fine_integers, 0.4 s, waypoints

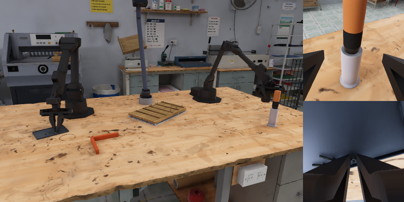R 327 -574 777, 58 -9 -81, 16 99 0, 6. L 548 559 897, 77 -54 -34, -58 -82 1, 63. Camera 1417 -471 1230, -90 33 -29, 34 94 1
32744,-57434,77681,2038,25091,-653,599,54757,55851,89702,22112,-6979,15467,6294

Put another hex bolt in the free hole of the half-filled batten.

32683,-57385,78002,2311,25103,-532,0,54756,55829,89754,22079,-7117,15457,6294
